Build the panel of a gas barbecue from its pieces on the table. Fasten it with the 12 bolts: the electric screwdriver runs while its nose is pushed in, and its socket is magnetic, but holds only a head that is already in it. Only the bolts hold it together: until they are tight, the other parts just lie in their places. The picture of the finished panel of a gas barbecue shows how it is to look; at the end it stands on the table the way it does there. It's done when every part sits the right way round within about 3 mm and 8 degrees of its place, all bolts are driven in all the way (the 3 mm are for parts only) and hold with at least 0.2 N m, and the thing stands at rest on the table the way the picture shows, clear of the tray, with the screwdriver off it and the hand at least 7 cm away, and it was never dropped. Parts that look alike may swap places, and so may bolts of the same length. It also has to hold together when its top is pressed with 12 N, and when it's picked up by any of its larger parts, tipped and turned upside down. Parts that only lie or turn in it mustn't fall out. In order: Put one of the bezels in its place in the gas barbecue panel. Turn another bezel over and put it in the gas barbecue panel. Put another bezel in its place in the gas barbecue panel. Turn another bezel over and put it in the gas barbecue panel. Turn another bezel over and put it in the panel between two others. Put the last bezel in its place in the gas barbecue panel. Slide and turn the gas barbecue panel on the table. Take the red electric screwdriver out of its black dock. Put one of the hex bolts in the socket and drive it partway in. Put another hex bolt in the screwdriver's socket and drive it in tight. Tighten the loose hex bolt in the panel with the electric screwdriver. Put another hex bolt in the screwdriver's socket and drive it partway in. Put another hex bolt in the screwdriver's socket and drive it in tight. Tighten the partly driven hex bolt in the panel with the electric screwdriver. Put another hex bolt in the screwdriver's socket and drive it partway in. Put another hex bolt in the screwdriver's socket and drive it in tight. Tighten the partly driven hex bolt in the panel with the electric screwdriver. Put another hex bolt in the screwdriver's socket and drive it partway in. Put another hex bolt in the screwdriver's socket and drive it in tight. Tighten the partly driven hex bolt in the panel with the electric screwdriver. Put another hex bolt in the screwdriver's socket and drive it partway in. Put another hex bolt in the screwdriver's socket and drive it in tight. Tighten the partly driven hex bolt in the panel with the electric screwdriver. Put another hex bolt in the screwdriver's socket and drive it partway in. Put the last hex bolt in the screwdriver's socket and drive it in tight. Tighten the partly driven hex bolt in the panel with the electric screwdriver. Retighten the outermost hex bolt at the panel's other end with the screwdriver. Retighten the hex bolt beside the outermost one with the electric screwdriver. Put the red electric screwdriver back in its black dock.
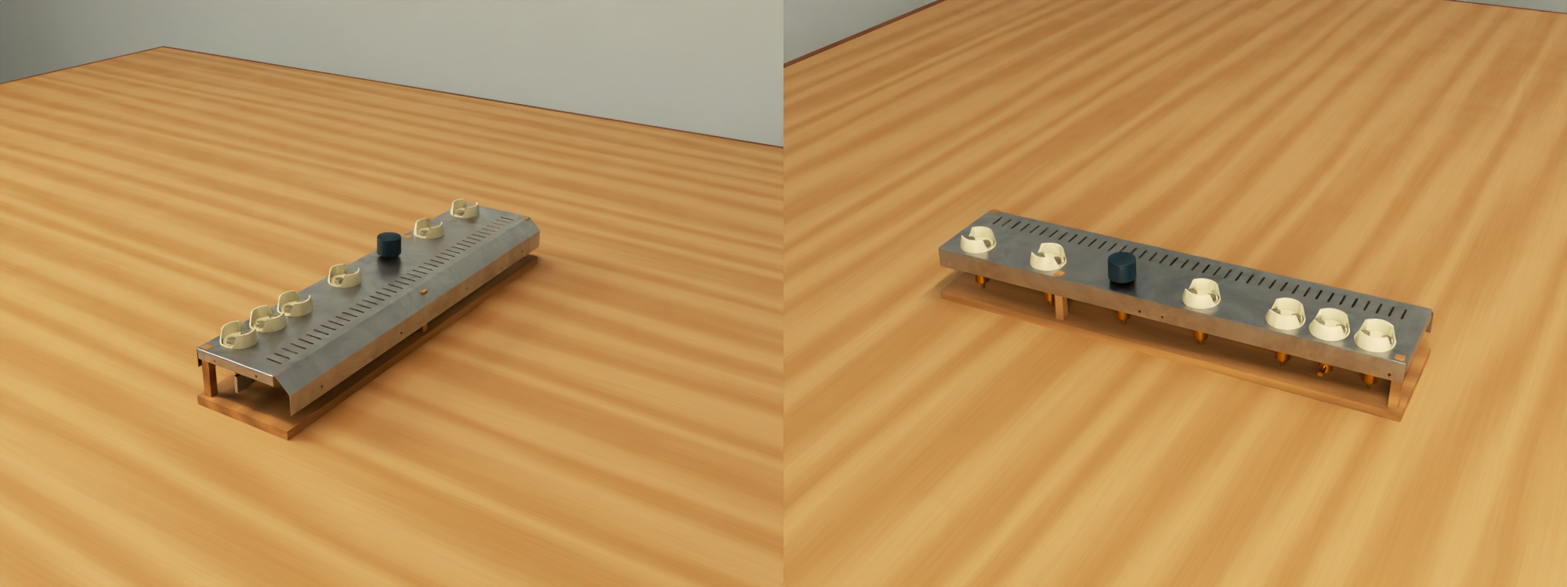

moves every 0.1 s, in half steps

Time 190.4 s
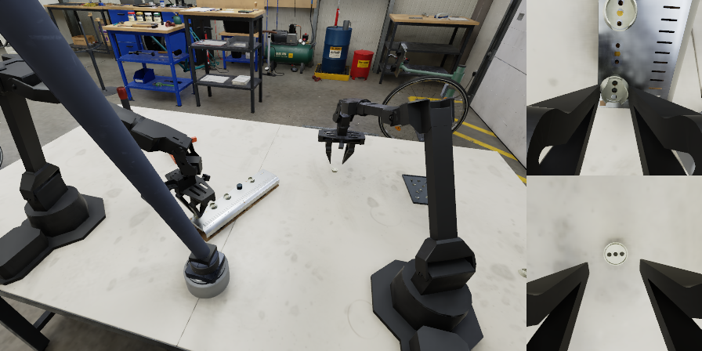C538 R568635445498600498402499517040 L458631375503600495573495432022

L503506500
L504506499
hold
hold
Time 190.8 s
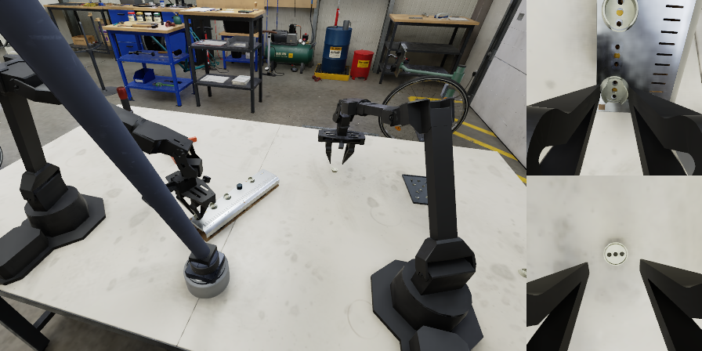C538 R568635445498600498402499517040 L458633375503600495573494432022

L503498500
hold
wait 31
L504492499
L506486498499500496509
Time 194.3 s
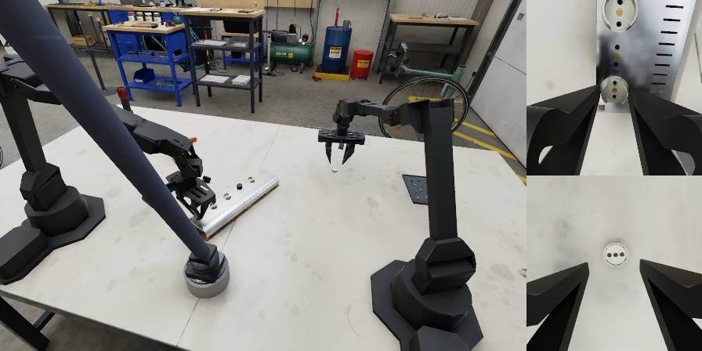C538 R568636445498600498402499517040 L458633375503600495573494432022

L508484497
hold
hold
hold
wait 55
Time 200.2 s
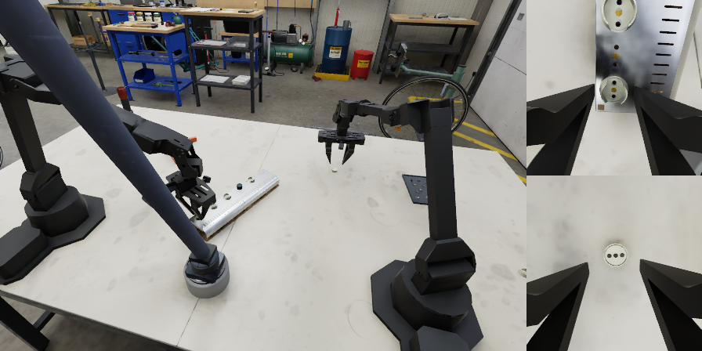C538 R568636445498600497402499517040 L458633375504600495573494432031

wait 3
R498488504504498499497
R498500504
R497516502503500500500
R495526504503500500497
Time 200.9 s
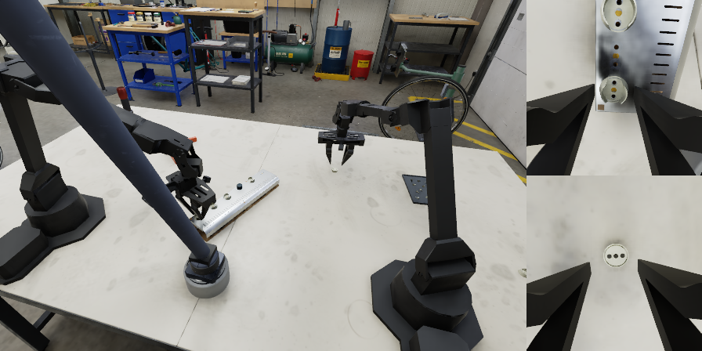C538 R568637445498600498402499517035 L458633375504600495573494432031

R494532502503500500500
R494526502
R494516502
hold
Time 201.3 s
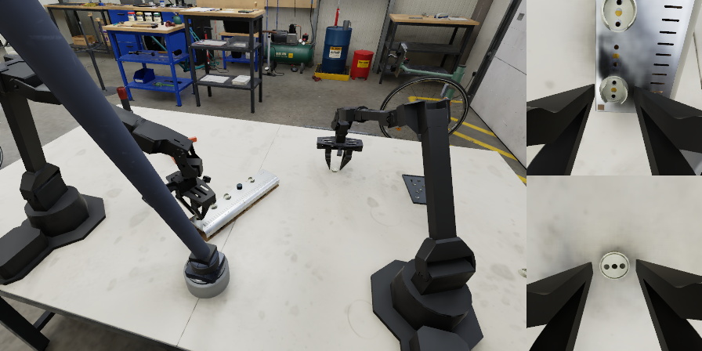C538 R568642445498600498402499517034 L458633375504600495573494432031

R497500502
hold
hold
R497494502503500500497
hold
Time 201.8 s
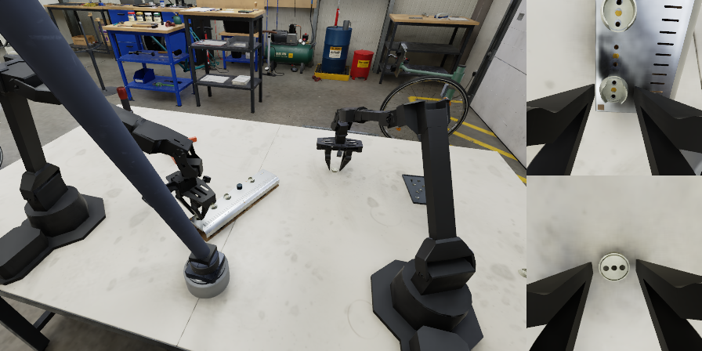C538 R568643445498600498402499517034 L458633375504600495573494432031

R497494502503500500497
R497492502503500500497
R497492502
R497492502503500500497 L506486498
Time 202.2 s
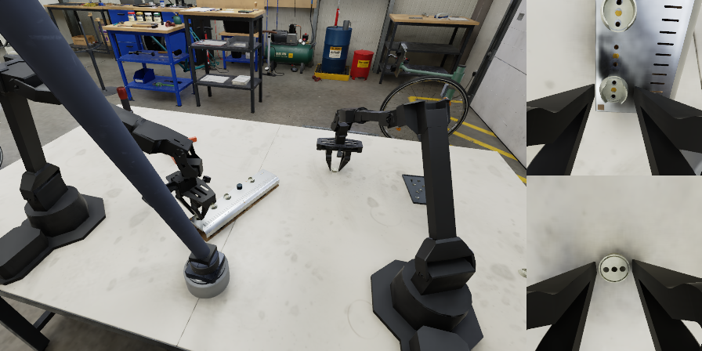C538 R568643445498600498402499517028 L458633375504600495573494432031

hold
R497490502503500500497
hold
R498490504503500500497
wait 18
R496486505 L506484498
R495468511506500501500 L510476497500500493500
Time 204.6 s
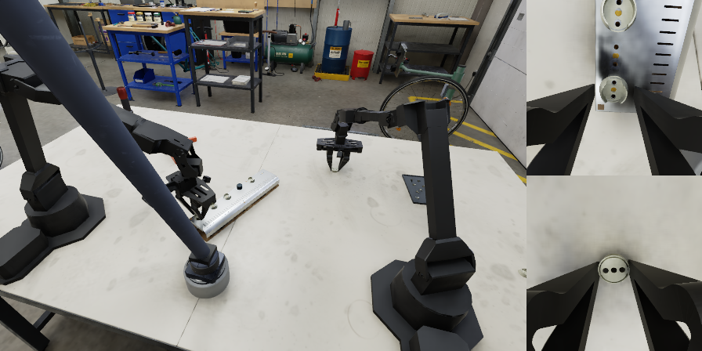C538 R568643445498600498402499517023 L458633375504600495573494432031

R496452515508500501500 L512468496
R494442516511498502500 L512460499
R493436517511498505500 L511452502497498492500
R484428516511496512500 L514446509491494491500
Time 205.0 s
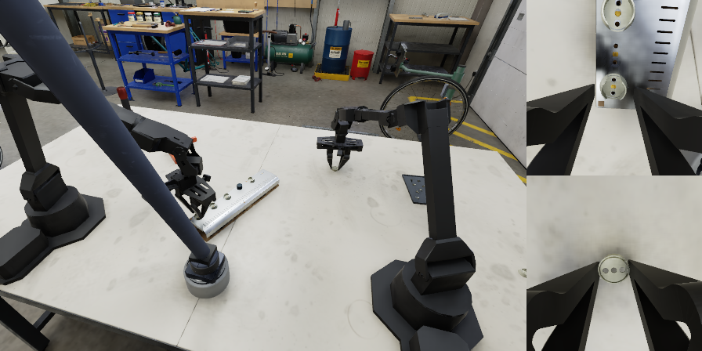C538 R568642445498600498401499517023 L458631375503600495573495432031

R474418516510494520500 L518442522485488493509
R457410516509490533500 L522446544475480496500
R441408518508486546500 L526450560464470498500
R418416517506482563500 L533450580453460499500
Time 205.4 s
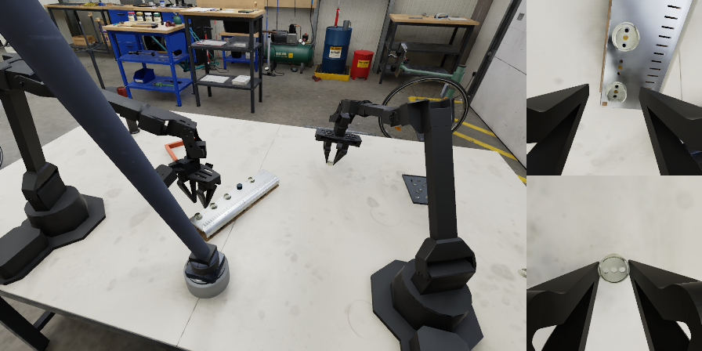C538 R561635446481598496402481510023 L460625381504598482580486441040

R401424517505480575500 L537452596443450499500
R387422517506480584500 L541450608435444495500
R378426516510484589500 L541448616431440490500
R374422517514490591500 L542444617431438486500
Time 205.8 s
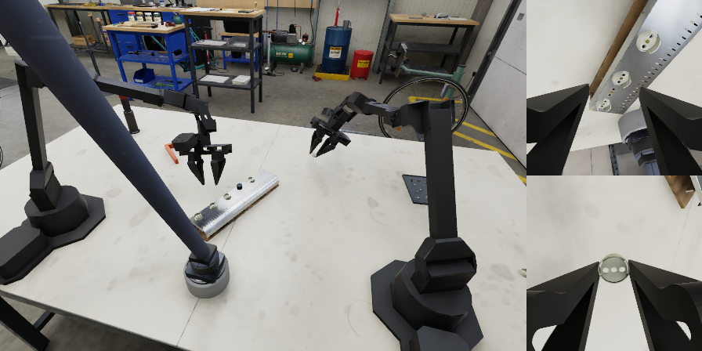C538 R543625447441581494419441499023 L466619398514586452593472476040

R370418517519496592500 L544442616432438480500
R368418516524504591500 L544442616434438476500
R366414513527512589500 L544442619436438472500
R368396511532518585500 L545444621439436467500
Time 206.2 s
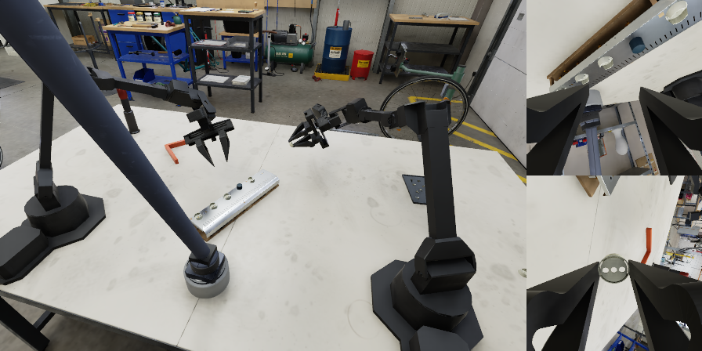C538 R526616450413549502451413489023 L471614414538566435591462515040

R375388511533524580500 L543444622443434465500
R392402514527528569500 L540448621446432463500
R414424515521530556500 L537452624448430461500
R439440514514526544500 L534456623452428461500
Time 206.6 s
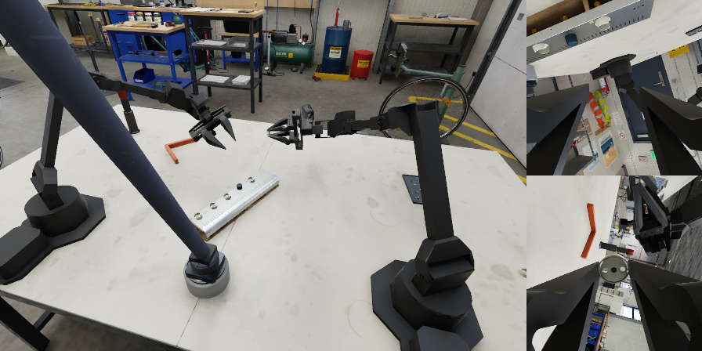C538 R506605451402509520487403478023 L478607435574532441567460562040

R459454512511520532500 L533460621456430460500
L538460611463434462500
R490478507 L543464594468442466500
L547464569476454473500
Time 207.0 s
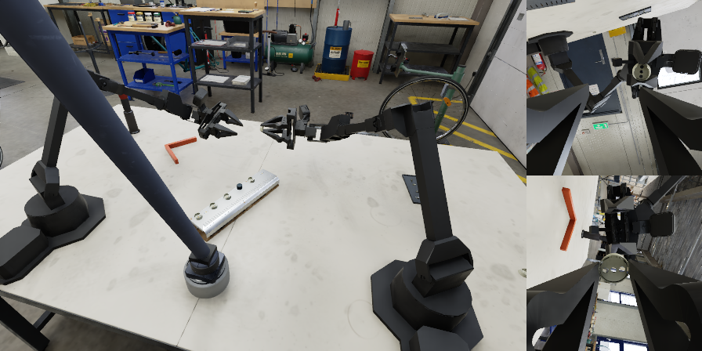C538 R503601452403499526495403476023 L483603450593508463537465586040

R500488503502502503500 L549468548484466477500
L548472522491480484500
L542476507
L528478502500496493500
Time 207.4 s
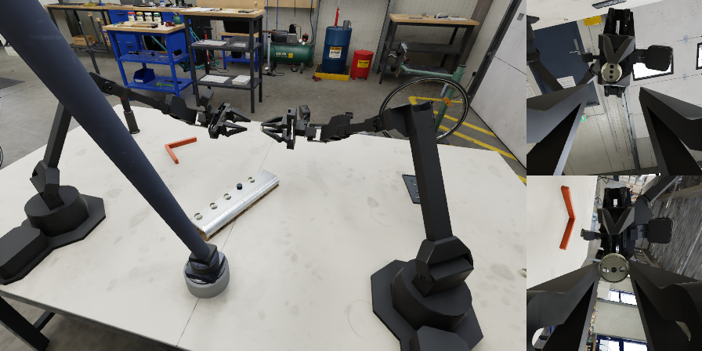C538 R503601453404498527495403476023 L490601455597498477521470593040

hold
hold
hold
L505480504502498496500
hold
hold
hold
L504480502
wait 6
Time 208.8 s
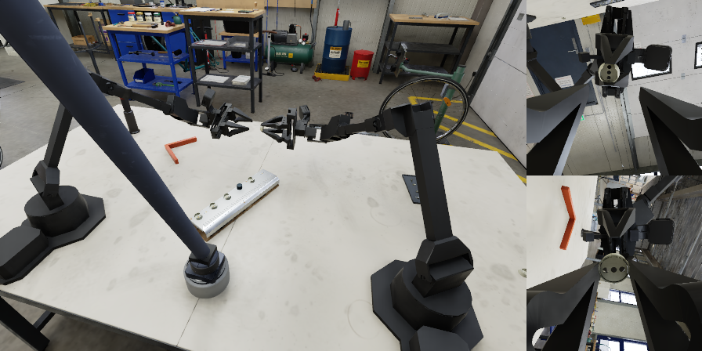C538 R503601453404498527495403477023 L491601456598497478520470593040

hold
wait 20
L507482500502500496497
L519482496
L533484488502498496497
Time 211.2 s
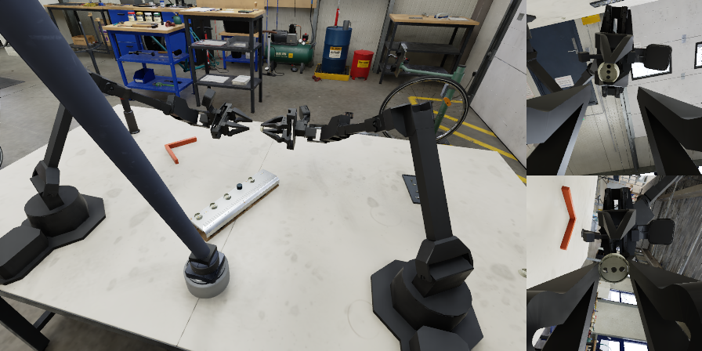C538 R503601453404498527495403477023 L491601456598497478520470593037

L543484484
L543484481
L535482487
L525482494505498496500
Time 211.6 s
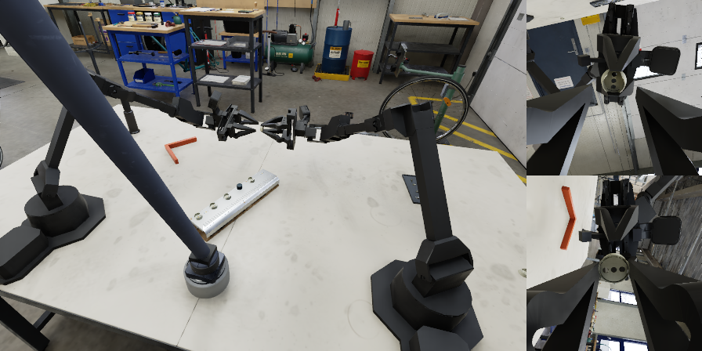C538 R503602453404498527495403477023 L497601452598498478520470593034

hold
L510480503504498495503
hold
L504480502502500496497
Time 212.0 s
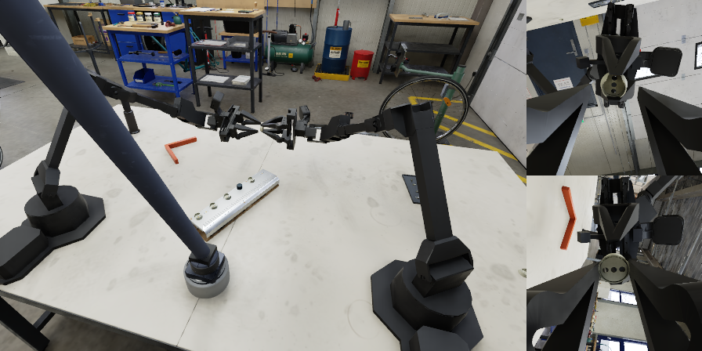C538 R503602453404498527495403477023 L499601452598498479519470593037

hold
hold
hold
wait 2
L504478502502500496503
